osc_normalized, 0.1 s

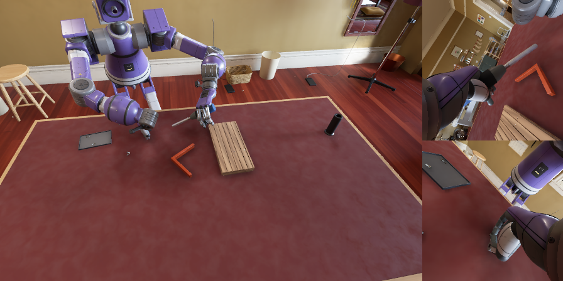R 466 -24 -5, 1 1 -100, -99 -13 -1, 0, tips 18 41 105, 19 54 107, 7 45 63, -10 43 56. L 663 233 168, 51 8 -85, -59 75 -29, 0, tips 19 -67 114, 22 -74 125, 5 -42 121, -13 -61 121. Base. Camera 1292 -41 789, -62 28 -73, 40 92 2

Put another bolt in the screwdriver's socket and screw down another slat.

[-0.001, -0.001, 0.020, 0.000, 0.000, 0.000, 1.00, 0.000, 0.000, 0.000, 0.000, 0.000, 0.000, 0.000, 0.000, 0.000, 0.000, 0.000, 0.000, 0.000, 0.000, 0.000, 0.000, 0.000, 0.000, 1.00, 0.000, 0.000, 0.000, 0.000, 0.000, 0.000, 0.000, 0.000, 0.000, 0.000, 0.000, 0.000, 0.000, 0.000, 0.000]
